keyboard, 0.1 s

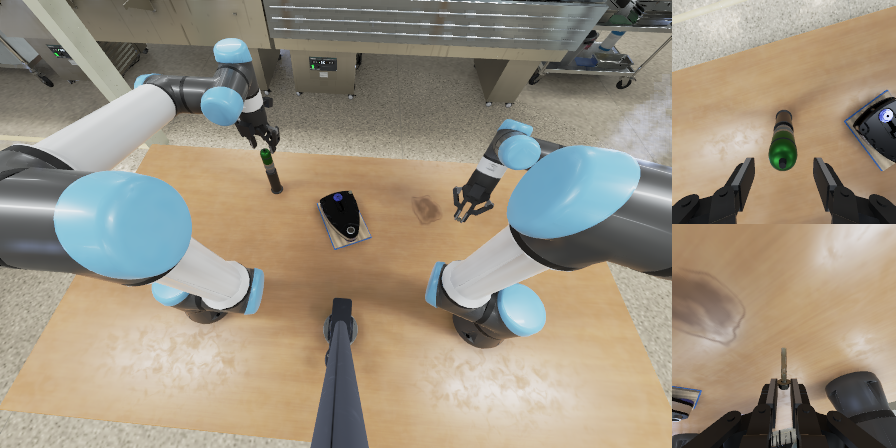R 415 730 437, -26 86 -45, 79 -8 -61, 13. L -235 606 622, 0 100 1, 94 1 -34, 60. Camera 846, 0 88 48, 100 0 0

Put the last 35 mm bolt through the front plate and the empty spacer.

R> a21 r1 w5 k2 q1 j2 x13
